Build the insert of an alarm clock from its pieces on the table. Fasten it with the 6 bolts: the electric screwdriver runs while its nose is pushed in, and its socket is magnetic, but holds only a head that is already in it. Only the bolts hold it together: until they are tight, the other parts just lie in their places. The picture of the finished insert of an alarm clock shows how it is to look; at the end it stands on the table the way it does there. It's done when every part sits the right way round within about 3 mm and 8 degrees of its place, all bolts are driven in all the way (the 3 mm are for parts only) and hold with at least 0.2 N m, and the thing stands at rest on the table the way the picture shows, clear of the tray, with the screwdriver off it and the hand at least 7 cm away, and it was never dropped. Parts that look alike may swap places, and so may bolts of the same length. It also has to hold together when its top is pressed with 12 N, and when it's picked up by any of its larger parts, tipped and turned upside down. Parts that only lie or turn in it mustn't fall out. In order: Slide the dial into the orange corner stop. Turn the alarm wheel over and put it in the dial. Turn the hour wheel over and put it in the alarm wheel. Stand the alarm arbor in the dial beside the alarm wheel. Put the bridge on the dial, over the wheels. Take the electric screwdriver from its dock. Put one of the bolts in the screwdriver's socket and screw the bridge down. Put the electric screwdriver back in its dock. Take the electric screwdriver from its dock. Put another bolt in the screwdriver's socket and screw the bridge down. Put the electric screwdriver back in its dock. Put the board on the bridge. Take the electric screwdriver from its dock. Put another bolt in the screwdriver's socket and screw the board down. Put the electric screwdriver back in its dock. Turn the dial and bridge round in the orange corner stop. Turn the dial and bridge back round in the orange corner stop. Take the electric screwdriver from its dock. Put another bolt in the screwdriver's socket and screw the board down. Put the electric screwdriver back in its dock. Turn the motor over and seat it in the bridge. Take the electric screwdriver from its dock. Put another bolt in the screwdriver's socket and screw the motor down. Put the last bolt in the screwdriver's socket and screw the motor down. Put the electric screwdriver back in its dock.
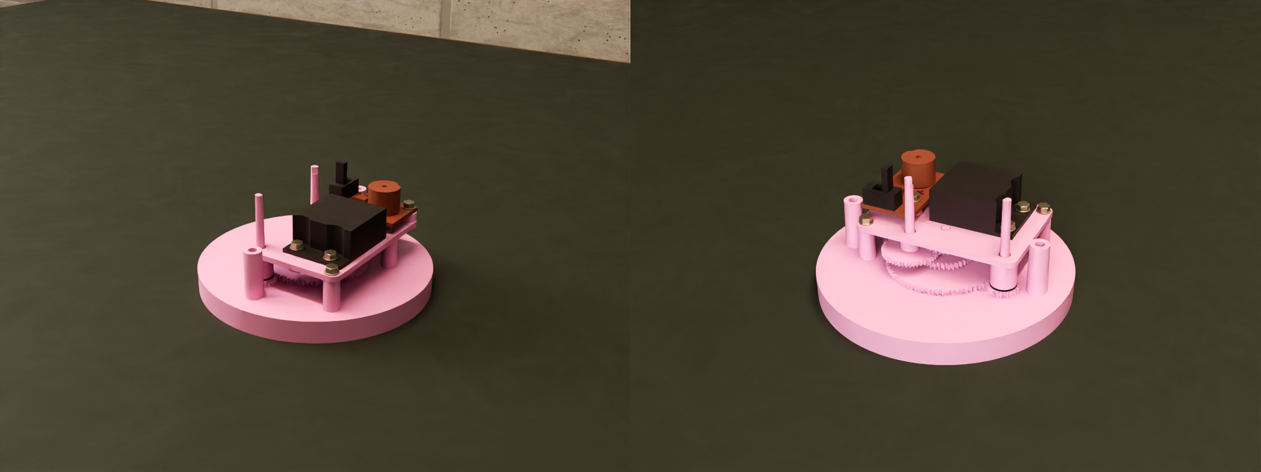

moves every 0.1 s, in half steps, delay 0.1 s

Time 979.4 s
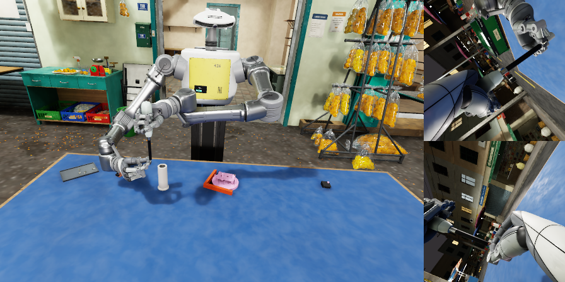C526 R447611434596473503505508400000t519545622i520556623m507548568r489546560e385616545 L448570418499511401599489498000t519449633i517435634m507459579r490464573e560565481

Rt503505497 Lt500498499
Rt503505497 Lt500498499
Rt503505497 Lt500498499
Rt503505498 Lt500498500
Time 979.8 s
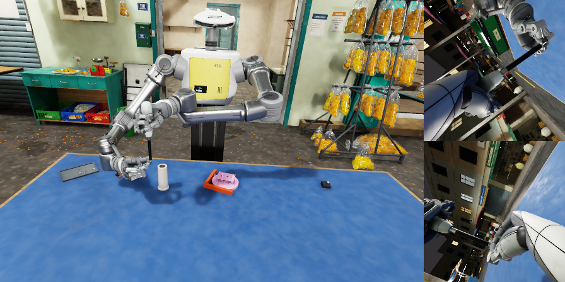C526 R447611434596472503505508400000t519545622i520556623m507548568r489546560e385616545 L448571418499511401599489498000t519449633i517435634m507459579r490464573e560565481

Rt503505498
Rt503505498
Rt503505497 Lt500497499
Rt503505497 Lt500497499
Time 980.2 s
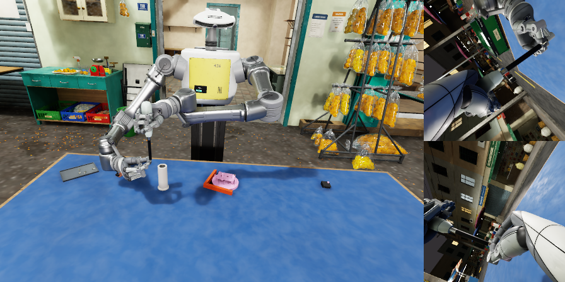C526 R447611434596472503505508400000t519545622i520556623m507548568r489546560e385616545 L448570418499511401599489498000t519449633i517435634m507459579r490464573e560565481

Rt503505498 Lt500497499
Rt503505498 Lt500498499
Rt503505498 Lt500498499
Rt503505498 Lt500498499
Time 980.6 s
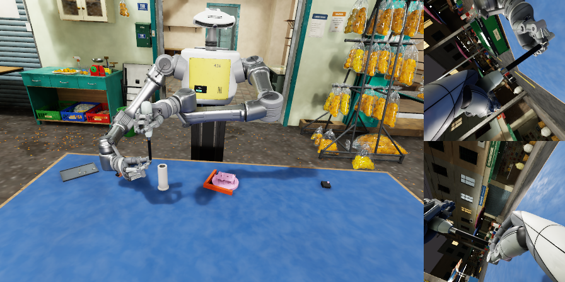C526 R447611434596472503505508400000t519545622i520556623m507548568r489546560e385616545 L448570418499511401599489498000t519449633i517435634m507459579r490464573e560565481

Rt503505498i501497498 Lt500498499
Rt503505498 Lt500498499
Rt503505498 Lt500498499
Rt503505498 Lt500498499
Rt503505498i500496498 Lt500498499
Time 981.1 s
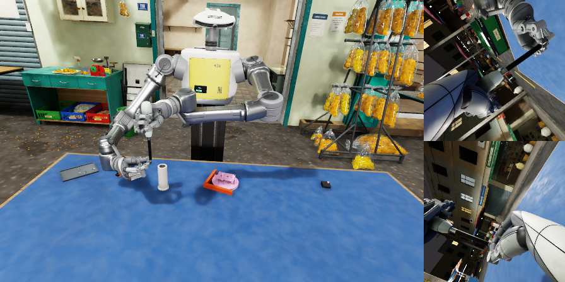C526 R447611434596472503505508400000t519545622i520557623m507548568r489546560e385616545 L448570418499511401599489498000t519449633i517435634m507459579r490464573e560565481

Rt503505498
Rt503505498 Lt500498500
Rt503505498 Lt500498500
Rt503505498 Lt500497499
Rt503505498 Lt500497499
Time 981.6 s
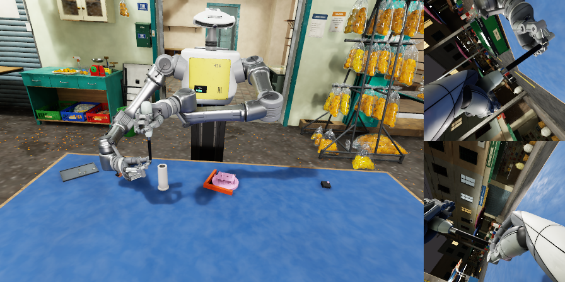C526 R447611434596472503505508400000t519545622i520557623m507548568r489546560e385616545 L448570418499511401599489498000t519449633i517435634m507459579r490464573e560565481

Rt503505498 Lt500497499
Rt503505498 Lt500498499
Rt503505498 Lt500498499
Rt503505498 Lt500498499
Rt503505498 Lt500498499
Rt503505498 Lt500498499
Rt503505498 Lt500498499
Rt503505498 Lt500498500
Rt503504498
Rt503504498
Rt503505498 Lt500497499
Rt503505498 Lt500497499
Rt503505498 Lt500497499
R502498501500502500500t503505497 Lt500498499
R502496501500506500500t503505497i501495498 Lt500498499
R502494504500510500500t503506498 Lt500498499
R504494505499512502500t503506498 Lt500498499
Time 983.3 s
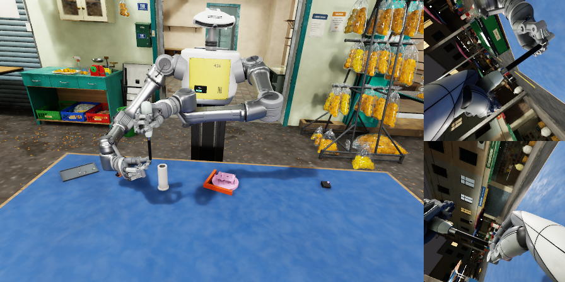C526 R447611434596472501503508400000t519545622i520556623m507548568r489546560e385616545 L448571418499511401599489498000t519449633i517435634m507459579r490464573e560565481

Rt503506497 Lt500498499
R503496502500494500500t503506497e499492484 Lt500498499
R503498500500490500500t503506497 Lt500498499
R502498501500502500500t503506497 Lt500498499
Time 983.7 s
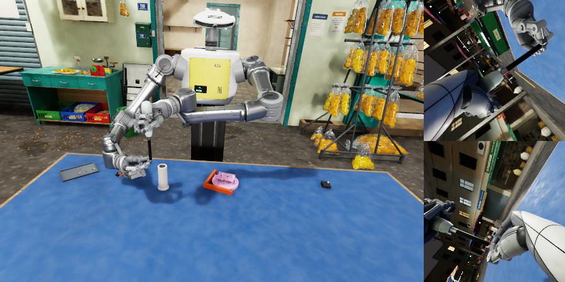C526 R448610434596473498500508400000t519545622i520556623m507548568r489546560e384616547 L448570418499511401599489498000t519449633i517435634m507459579r490464573e560565481

R502498504500508500500t503506497
R502496504500496500500t503506497 Lt500498500
R502496501500488500500t503506497 L502496504t500498500
R500496500500498500500t503506497 Lt500497499
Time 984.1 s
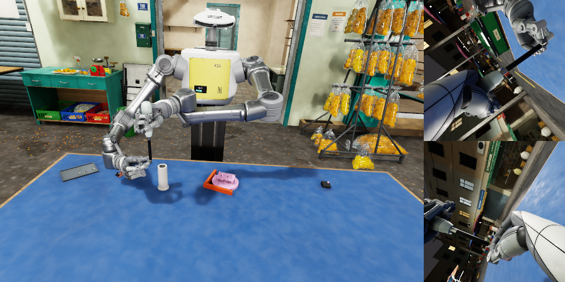C526 R448610434596473499501508400000t519545622i520556623m507548568r489546560e384616546 L448570418499511401599489498000t519449633i517435634m507459579r490464573e560565481

R502494501500506500500t503506497 Lt500497499
R502494504t503506497 Lt500497499
Rt503506497 Lt500498499
Rt503506497 Lt500498499
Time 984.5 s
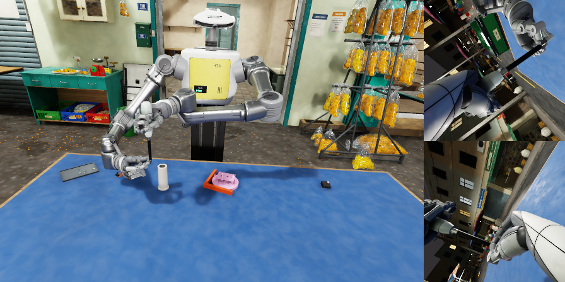C526 R448610434596472498501508400000t519545622i520556623m507548568r489546560e383616546 L448570418499511401599489498000t519449633i517435634m507459579r490464573e560565481

Rt503506497 Lt500498499
Rt503506497 Lt500498499
Rt503506497 Lt500498499
Rt503506497 Lt500498499
Rt503506497 Lt500498500
Rt503506497
Rt503506497
Rt503506497 Lt500497499
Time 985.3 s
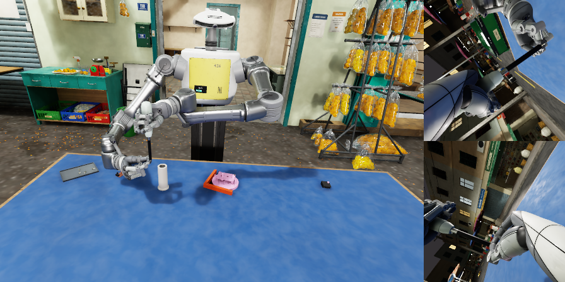C526 R448610434596472498501508400000t519545622i520556623m507548568r489546560e383616546 L448571418499511401599489498000t519449633i517435634m507459579r490464573e560565481

Rt503506497 Lt500497499
Rt503506497 Lt500497499
Rt503506497 Lt500498499
Rt503506497 Lt500498499
Rt503506497 Lt500498499
Rt503506497 Lt500498499
Rt503506497 Lt500498499
Rt503506497 Lt500498499
Rt503506497 Lt500498499
Rt503506497 Lt500498499
Rt503506497
Rt503506497 Lt500498500
Rt503506497 Lt500498500
Rt503506497 Lt500497499
Rt503506497 Lt500497499
Rt503506497 Lt500497499
Rt503506497 Lt500498499
Rt503506497 Lt500498499
Rt503506497 Lt500498499
Rt503506497 Lt500498499
Rt503506497 Lt500498499
Rt503506497 Lt500498499
Rt503506497
Rt503506497 Lt500498500
Rt503506497 Lt500498500
Rt503506497
Rt503506497 Lt500497499
Rt503506497 Lt500497499
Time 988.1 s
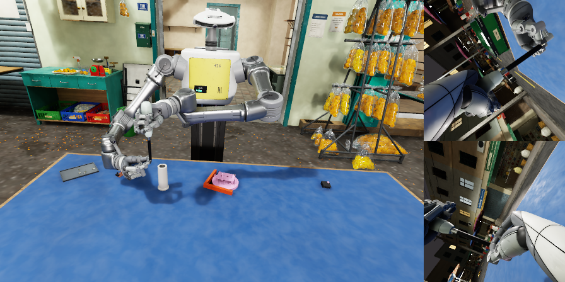C526 R448610434596472498501508400000t519545622i520556623m507548568r489546560e383616546 L448571418499511401599489498000t519449633i517435634m507459579r490464573e560565481

Rt503506497 Lt500497499
Rt503506497 Lt500498499
Rt503506497 Lt500498499
Rt503506497 Lt500498499
Rt503506497 Lt500498499
Rt503506497 Lt500498499
Rt503506497 Lt500498499
Rt503506497 Lt500498499
Rt503506497 Lt500498499
Rt503506497 Lt500498500
Rt503506497 Lt500498500
Rt503506497
Rt503506497 Lt500497499
Rt503506497 Lt500497499
Rt502504498i501497498 Lt500497499
Rt501501499i500499499 Lt500498499
Rt500499500i500501500 Lt500498499
Lt500498499
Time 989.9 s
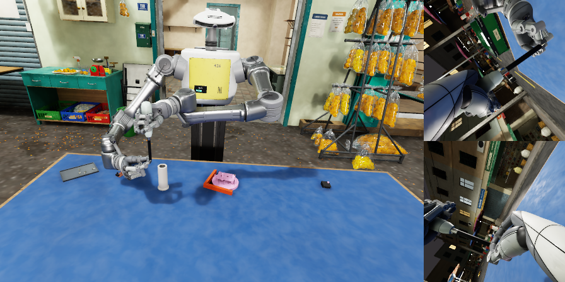C526 R448610434596472498501508400000t519545622i520557623m507548568r489546560e383616546 L448571418499511401599489498000t519449633i517435634m507459579r490464573e560565481

Rt500499500i500501500 Lt500498499
Rt500498500i500502500 Lt500498499
Rt499496500i499504500m500500501r500499501 Lt500498499
Rt499496500m500499506r500498505 Lt500498499
Ri499503501m500498508r500497507 Lt500498499
Rt500498500m499498508r500498507 Lt500498500
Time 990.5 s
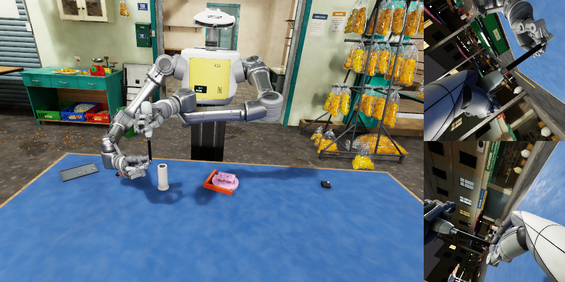C526 R448610434596472498501508400000t518541622i519561623m507548569r489545562e383616546 L448571418499511401599489498000t519449633i517435634m507459579r490464573e560565481

Rt500498500i500502500m499501504r500499506 Lt500498500
R500500503t500497500i500503500m499501504r500500504
Rm500500502 Lt500497499
Rm500500502 Lt500497499
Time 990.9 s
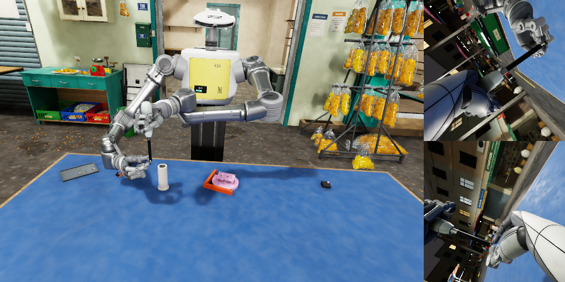C526 R447610434596472498501508400001t518538622i519564624m507547577r489543570e384616546 L448571418499511401599489498000t519449633i517435634m507459579r490464573e560565481

Rm500500502r500500501 Lt500497499
R503498502 Lt500498499
Lt500498499
Lt500498499
Rm500501500 Lt500498499
Lt500498499
Lt500498499
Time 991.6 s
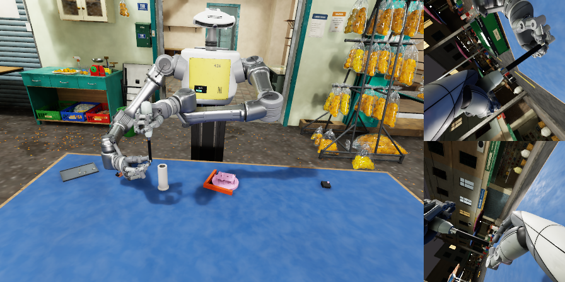C526 R447610434596472498501508400003t517537622i519565624m507547580r489543571e384616546 L448571418499511401599489498000t519449633i517435634m507459579r490464573e560565481

Lt500498499
Lt500498499
Lt500498500
Lt500498500
hold
Lt500497499
Lt500497499
Lt500497499
Lt500498499
Lt500498499
Lt500498499
Lt500498499
Lt500498499
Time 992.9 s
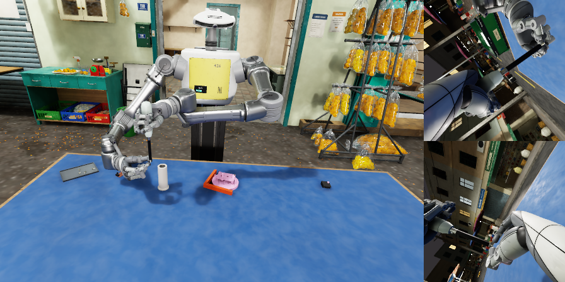C526 R447610434596472498501508400003t517537622i519565624m507547580r489543571e384616546 L448571418499511401599489498000t519449633i517435634m507459579r490464573e560565481

Lt500498499
Lt500498499
Lt500498499
Lt500498500
Lt500498500
Lt500497499
Lt500497499
Lt500497499
Lt500498499
Lt500498499
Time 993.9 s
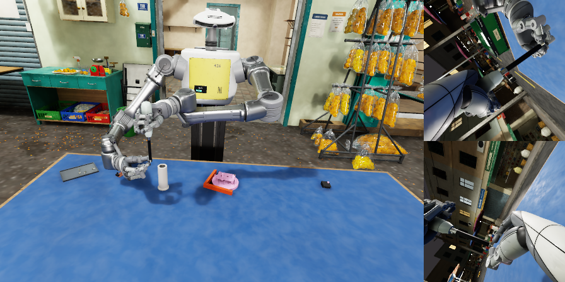C526 R447610434596472498501508400003t517537622i519565624m507547580r489543571e384616546 L448571418499511401599489498000t519449633i517435634m507459579r490464573e560565481

Lt500498499
Lt500498499
Lt500498499
Lt500498499
hold
Lt500498500
Lt500498500
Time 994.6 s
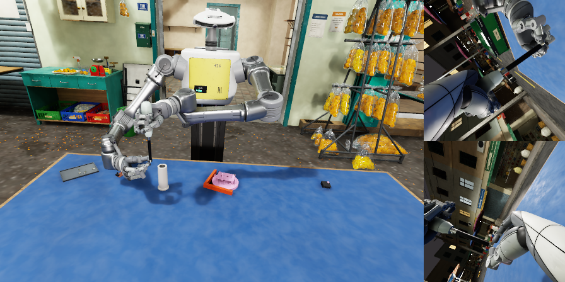C526 R447610434596472498501508400003t517537622i519565624m507547580r489543571e384616546 L448571418499511401599489498000t519449633i517435634m507459579r490464573e560565481

hold
Lt500497499
Lt500497499
Lt500497499
Lt500498499
Lt500498499
Lt500498499
Lt500498499
Lt500498499
Lt500498499
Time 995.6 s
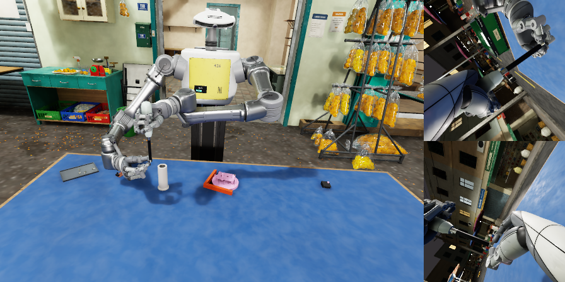C526 R447610434596472498501508400003t517537622i519565624m507547580r489543571e384616546 L448571418499511401599489498000t519449633i517435634m507459579r490464573e560565481

Lt500498499
hold
Lt500498500
hold
Lt500497499
Lt500497499
Lt500497499
Lt500498499
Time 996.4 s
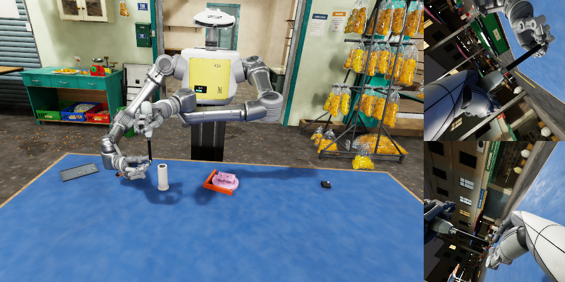C526 R447610434596472498501508400003t517537622i519565624m507547580r489543571e384616546 L448571418499511401599489498000t519449633i517435634m507459579r490464573e560565481

Lt500498499
Lt500498499
Lt500498499
Lt500498499
Rt499497500i499503500 Lt500498499
Rt499494500i499506500
Ri499505500 Lt500498500
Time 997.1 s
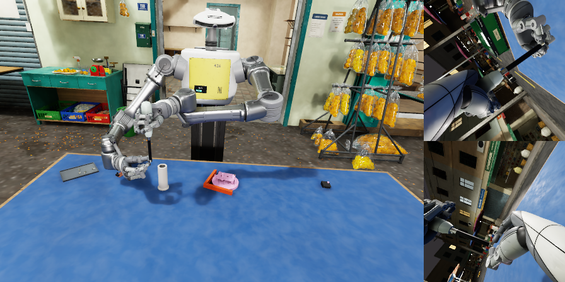C526 R447610434596472498501508400004t517536622i519566624m507547580r489543571e384616546 L448571418499511401599489498000t519449633i517435634m507459579r490464573e560565481

hold
hold
Lt500497499
Lt500497499
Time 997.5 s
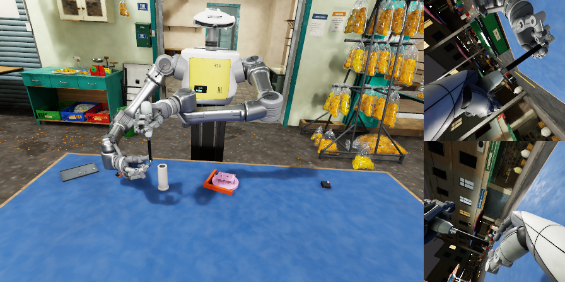C526 R447610434596472498501508400012t516531622i518571624m507547580r489543571e384616546 L448571418499511401599489498000t519449633i517435634m507459579r490464573e560565481

Lt500497499
R499498502 Lt500498499
R492500501 Lt500498499
R484500501 Lt500498499
R478504504499498502500 Lt500498499
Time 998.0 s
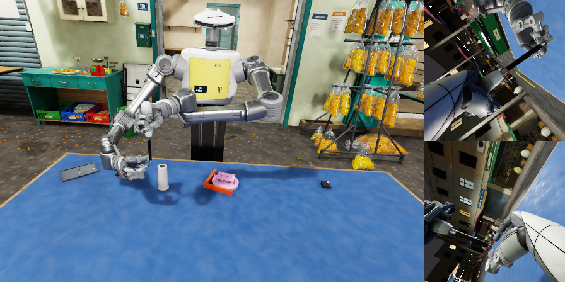C526 R446611434596472498501508400012t516531622i518571624m507547580r489543571e384616546 L448571418499511401599489498000t519449633i517435634m507459579r490464573e560565481

R478504507498496503500t500497500i500503500 L507498505t500498499
R493500510497490508500t499494500i499506499 L518504513t500498499
R512494514494484513500t499491500i499509499 L536512522500502500500t500498499
R532488517489478516500t498489501i498510501 L552520534t500498499
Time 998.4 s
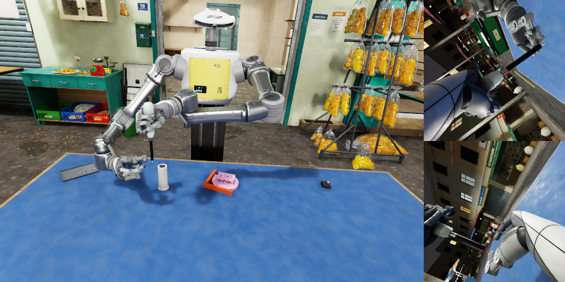C526 R443612435597476504506507400018t516527622i517575623m507547580r489543571e383615546 L450572419499511401599489497000t519449633i517435634m507459579r490464573e562565482

R545486519486474520500t498489505i499511505 L569530541502502501500
R551490521485472521500t498490507i500511508 L582536547502504501500t500498500e584526522
R553494522485472521500t498491507i500508507 L589538550t500498500
R553500522487472522500t499495504e505474455 L588536549500502500500
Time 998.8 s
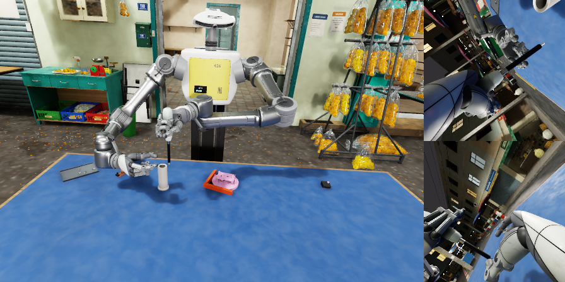C526 R452611440597492524524499403039t513514628i516589630m507547580r489543571e382611540 L465579428496511401599489495000t519449633i517435634m507459579r490464573e577571485

R550506523487472522500t499497502 L584536547500502500500t500497499
R548512522485472521500t500499500 L586538548500504500500t500497499
R548514522485472521500t500499500 L589540550t500497499
R550512523485472521500 L591540551503502500500t500498499
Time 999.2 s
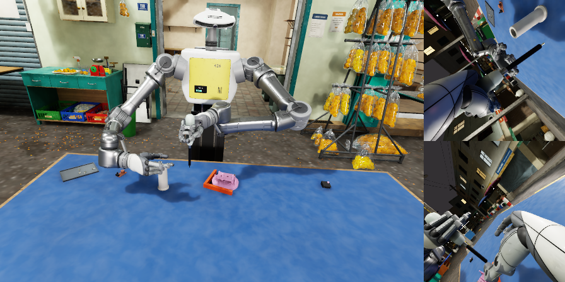C526 R462614445589510544544494411043t512510631i516592632m507547580r489543571e384607532 L483587439493510401599489492000t519449633i517435634m507459579r490464573e596578495

R552514524486472524500 L589538550503502500500t500498499e586514565
R553514525486472524500 L587538551500502500500t500498499
R553512525485472521500t500501500 L578538545500502500500t500498499
R554512523485472521500 L564538535500502500500t500498499
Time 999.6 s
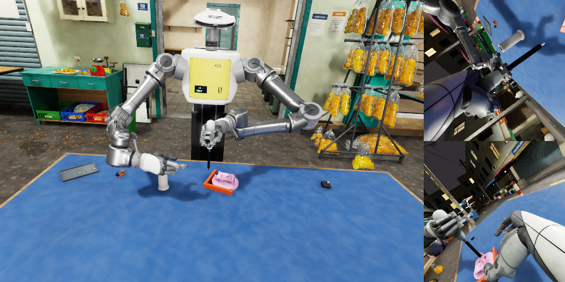C526 R473618450575529559563494423044t512510631i516592632m507547580r489543571e388603523 L502596449491511401599489490000t519449633i517435634m507459579r490464573e615582510

R554512521485472521500 L547538523500502500500t500498499
R554512521485472521500 L524534514t500498499e519514533
R553514522487472522500 L509526509
R552518524487472522500 L501516506t500498500
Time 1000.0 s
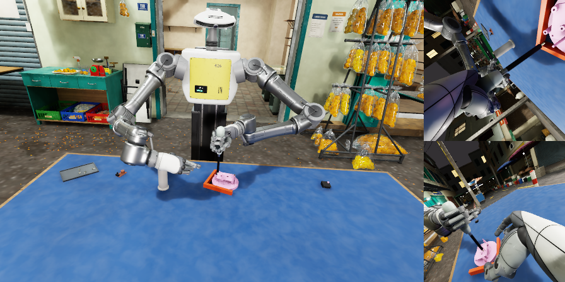C526 R484622455556546569579498438043t512511631i516592632m507547580r489543571e394599514 L510604454490510401599489489000t519449633i517435634m507459579r490464573e624587522

R550522526485472521500e540478457 L498506503t500498500
R552526527485472521500 L499500502t500497499
R552532527485474521500 Lt500497499
R551540528486474520500 Lt500497499
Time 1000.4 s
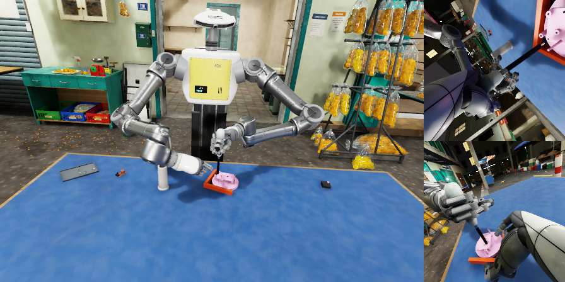C526 R495628460532560573590506456043t512511631i516592632m507547580r489543571e403595506 L510606454490510401599489489000t519449633i517435634m507459579r490464573e624589523

R546544525487476518500 Lt500498499
R536544518490482515500 Lt500498499
R524538512491488509500 Lt500498499
R510530507495494504500 L498498503t500498499
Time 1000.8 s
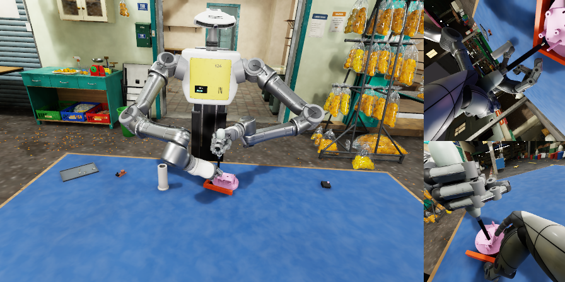C526 R503638464512568572594515470043t512511631i516592632m507547580r489543571e414594501 L510606454490510401599489489000t519449633i517435634m507459579r490464573e624588523

R502520501 Lt500498499
R499510502499500502500 Lt500498499
R499502502
Lt500498500
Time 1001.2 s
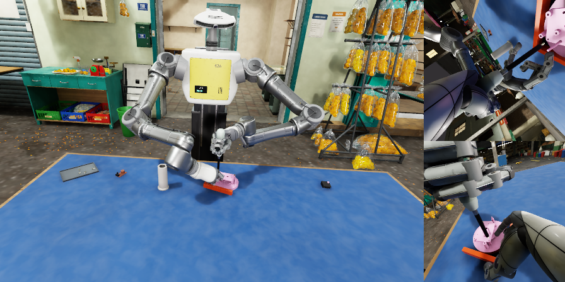C526 R504642464510570571595516471043t512511631i516592632m507547580r489543571e417596501 L510606454490510401599489489000t519449633i517435634m507459579r490464573e624588523

Lt500498500
hold
Lt500497499
Lt500497499
Lt500497499
Lt500498499
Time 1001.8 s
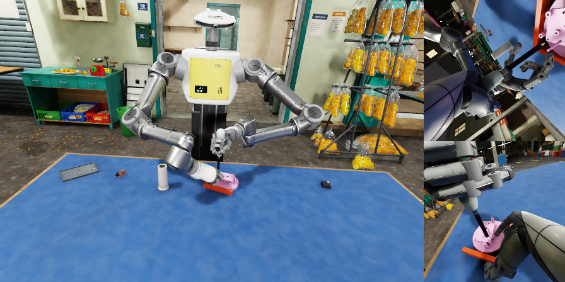C526 R504642464510570571594516471043t512511631i516592632m507547580r489543571e417596501 L510606454490510401599489489000t519449633i517435634m507459579r490464573e624588523

Lt500498499
Lt500498499
Lt500498499
Lt500498499
Lt500498499
Lt500498499
hold
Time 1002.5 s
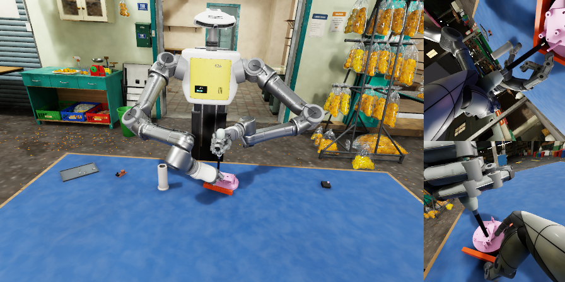C526 R504642464510570571594516471043t512511631i516592632m507547580r489543571e417596501 L510606454490510401599489489000t519449633i517435634m507459579r490464573e624588523

Lt500498500
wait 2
Lt500497499
Lt500497499
Lt500497499
Lt500498499
Lt500498499
Lt500498499
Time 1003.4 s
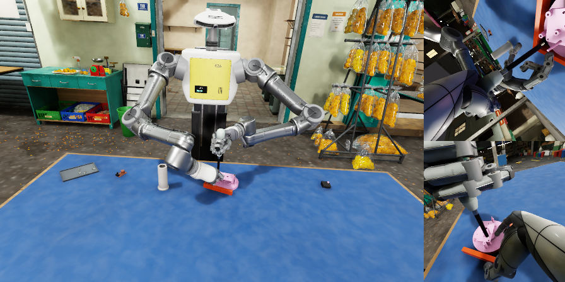C526 R504642464510570571594516471043t512511631i516592632m507547580r489543571e417596501 L510606454490510401599489489000t519449633i517435634m507459579r490464573e624588523

Lt500498499
Lt500498499
Lt500498499
Lt500498499
Lt500498499
hold
Lt500498500
Lt500498500
Lt500497499
Lt500497499
Lt500497499
Lt500498499
Lt500498499
Lt500498499
Lt500498499
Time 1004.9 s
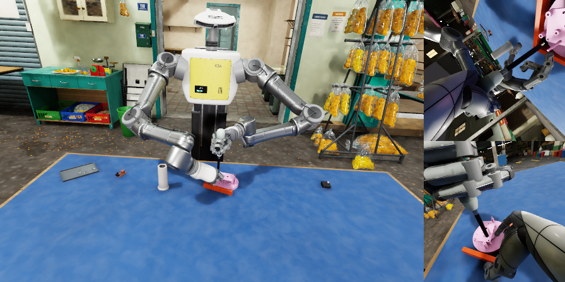C526 R504642464510570571594516471043t512511631i516592632m507547580r489543571e417596501 L510606454490510401599489489000t519449633i517435634m507459579r490464573e624588523

Lt500498499
Lt500498499
Lt500498500
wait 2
Lt500497499
Lt500497499
Lt500497499
Lt500498499
Lt500498499
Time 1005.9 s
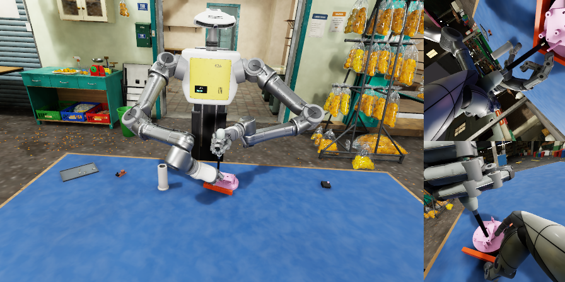C526 R504642464510570571594516471043t512511631i516592632m507547580r489543571e417596501 L510606454490510401599489489000t519449633i517435634m507459579r490464573e624588523

Lt500498499
Lt500498499
Lt500498499
Lt500498499
Lt500498499
Lt500498499
hold
Lt500498500
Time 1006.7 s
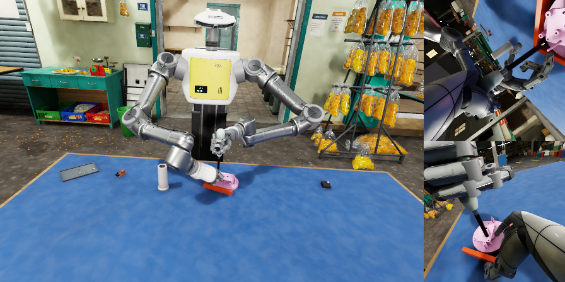C526 R504642464510570571594516471043t512511631i516592632m507547580r489543571e417596501 L510606454490510401599489489000t519449633i517435634m507459579r490464573e624588523

Lt500498500
Lt500497499
Lt500497499
Lt500497499
Lt500498499
Lt500498499
Lt500498499
Lt500498499
Lt500498499
Lt500498499
Lt500498500
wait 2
Lt500497499
Lt500497499
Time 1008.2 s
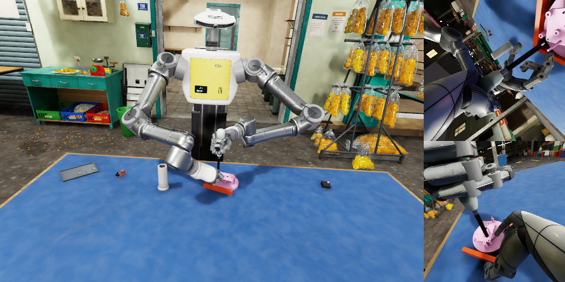C526 R504642464510570571594516471043t512511631i516592632m507547580r489543571e417596501 L510606454490510401599489489000t519449633i517435634m507459579r490464573e624588523

Lt500497499
Lt500498499
Lt500498499
Lt500498499
Lt500498499
Lt500498499
Lt500498499
Lt500498499
Lt500498499
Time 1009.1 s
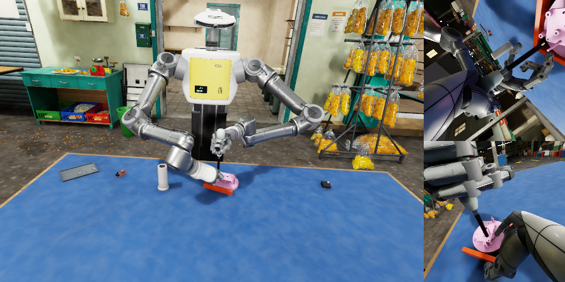C526 R504642464510570571594516471043t512511631i516592632m507547580r489543571e417596501 L510606454490510401599489489000t519449633i517435634m507459579r490464573e624588523

hold
Lt500498500
Lt500498500
Lt500497499
Lt500497499
Lt500497499
Lt500498499
Lt500498499
Lt500498499
Lt500498499
Lt500498499
Lt500498499
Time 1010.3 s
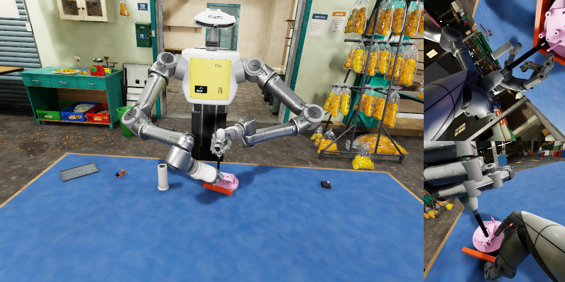C526 R504642464510570571594516471043t512511631i516592632m507547580r489543571e417596501 L510606454490510401599489489000t519449633i517435634m507459579r490464573e624588523

Lt500498500
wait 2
Lt500497499
Lt500497499
Lt500497499
Lt500498499
Lt500498499
Lt500498499
Lt500498499
Lt500498499
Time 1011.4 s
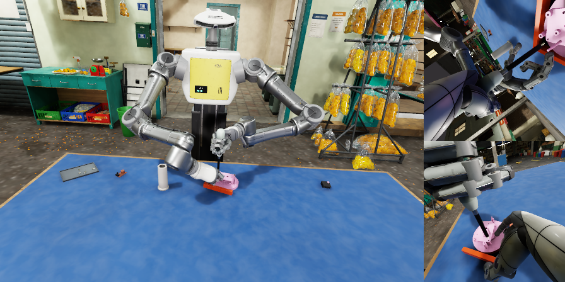C526 R504642464510570571594516471043t512511631i516592632m507547580r489543571e417596501 L510606454490510401599489489000t519449633i517435634m507459579r490464573e624588523

Lt500498499
Lt500498499
Lt500498499
hold
Lt500498500
Lt500498500
